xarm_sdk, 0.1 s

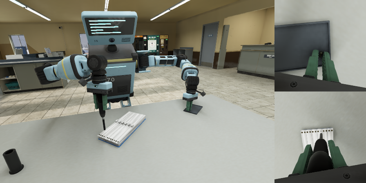R 558 -115 203, 8 -6 -100, -58 -81 0, 34. L 402 491 18, 5 -9 -99, 30 -95 10, 10. Base. Camera 1173 -84 474, -92 23 -32, 25 97 -4
right.set_servo_cartesian([558.0, -115.2, 202.6, 180.0, -5.5, -35.7])
right.set_gripper_position(264)
left.set_servo_cartesian([402.1, 490.7, 18.3, 174.2, -1.4, 17.6])
left.set_gripper_position(79)
base.move(0.0, 0.0, 0.0)

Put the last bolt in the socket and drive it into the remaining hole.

right.set_servo_cartesian([557.6, -115.0, 203.6, 180.0, -5.5, -35.7])
right.set_gripper_position(2)
left.set_servo_cartesian([401.6, 491.1, 18.4, 174.4, -1.3, 17.6])
left.set_gripper_position(163)
